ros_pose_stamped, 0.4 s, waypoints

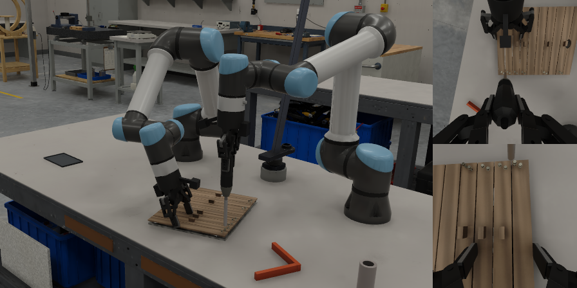R 545 45 30, -17 30 -94, 94 32 -6, 85. L 506 185 236, 1 -1 -100, -95 -32 -1, 35. Camera 1555 1042 698, -72 -62 -29, -66 75 3
right_pose: {position: {x: 0.5447, y: 0.0446, z: 0.0298}, orientation: {x: -0.577, y: -0.797, z: -0.075, w: 0.160}}
right_gripper: {position: 0.0854}
left_pose: {position: {x: 0.5062, y: 0.1852, z: 0.2362}, orientation: {x: -0.813, y: 0.583, z: -0.007, w: 0.002}}
left_gripper: {position: 0.0347}

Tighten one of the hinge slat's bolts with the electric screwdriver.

right_pose: {position: {x: 0.5444, y: 0.0447, z: 0.0269}, orientation: {x: -0.576, y: -0.798, z: -0.078, w: 0.158}}
left_pose: {position: {x: 0.5115, y: 0.1899, z: 0.2338}, orientation: {x: -0.812, y: 0.583, z: -0.008, w: 0.002}}
left_gripper: {position: 0.0249}
